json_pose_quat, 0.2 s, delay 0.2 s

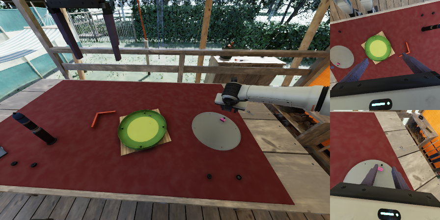R 656 -323 141, 49 -41 -77, -48 -86 16, 52. L 526 271 460, 0 1 -100, -1 100 1, 128. Base. Camera 152 8 583, 72 7 -69, 9 -100 0
{"right": {"position": [0.656, -0.323, 0.141], "rotation": [0.154, 0.918, -0.210, 0.300], "gripper": 0.052}, "left": {"position": [0.526, 0.271, 0.460], "rotation": [0.001, 0.003, -1.000, -0.004], "gripper": 0.128}, "base": [0.000, 0.000, 0.000]}

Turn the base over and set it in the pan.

{"right": {"position": [0.687, -0.342, 0.073], "rotation": [0.137, 0.862, -0.331, 0.359]}}
